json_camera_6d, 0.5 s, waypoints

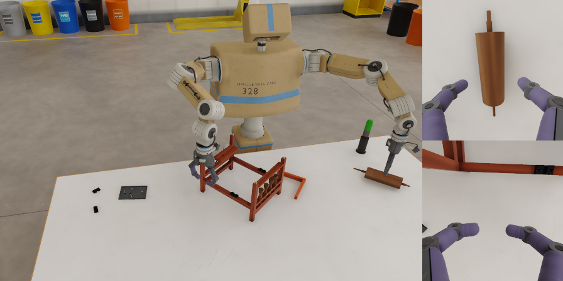R -30 158 1286, -3 83 56, 76 38 -53, 35, tips 0 -26 130, 0 25 131. L 768 114 1464, -1 83 56, -53 47 -70, 74, tips 0 46 146, 0 -45 147. Base. Camera 1006, 1 -83 -56
{"right": {"position": [-0.030, 0.158, 1.286], "rotation": [0.649, -0.405, 0.644, 0.760, 0.382, -0.526], "gripper": 0.035, "thumb": [0.000, -0.026, 0.130], "index": [0.000, 0.025, 0.131]}, "left": {"position": [0.768, 0.114, 1.464], "rotation": [0.848, 0.303, -0.435, -0.530, 0.473, -0.704], "gripper": 0.074, "thumb": [0.000, 0.046, 0.146], "index": [0.000, -0.045, 0.147]}, "base": [0.000, 0.000, 0.000]}

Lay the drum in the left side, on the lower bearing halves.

{"right": {"position": [-0.030, 0.158, 1.286], "rotation": [0.649, -0.405, 0.644, 0.760, 0.382, -0.526], "gripper": 0.035, "thumb": [0.000, -0.027, 0.130], "index": [0.000, 0.025, 0.131]}, "left": {"position": [0.767, 0.162, 1.500], "rotation": [0.852, 0.299, -0.429, -0.523, 0.474, -0.708], "gripper": 0.050, "thumb": [0.000, 0.033, 0.146], "index": [0.000, -0.033, 0.147]}, "base": [0.000, 0.000, 0.000]}
